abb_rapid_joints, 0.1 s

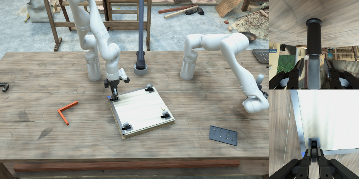R joints 9 27 -28 128 24 31 50, 332 -170 845, 0 0 -100, 97 26 0, 15. L joints -11 61 20 83 33 82 38, 331 677 875, -79 45 -42, -49 -87 0, 54. Camera 1311 -56 1812, -73 1 -69, 1 100 0
T_ROB_R: MoveAbsJ [9.0,26.9,-27.8,127.5,24.4,30.9,49.6], vmax, fine, tool0;
T_ROB_R: g_MoveTo 14.7;
T_ROB_L: MoveAbsJ [-11.3,61.2,19.5,83.2,33.4,82.2,38.4], vmax, fine, tool0;
T_ROB_L: g_MoveTo 54.4;

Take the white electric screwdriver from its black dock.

T_ROB_R: MoveAbsJ [9.1,27.0,-27.7,127.6,24.5,30.7,49.5], vmax, fine, tool0;
T_ROB_R: g_MoveTo 0.0;
T_ROB_L: g_MoveTo 14.4;
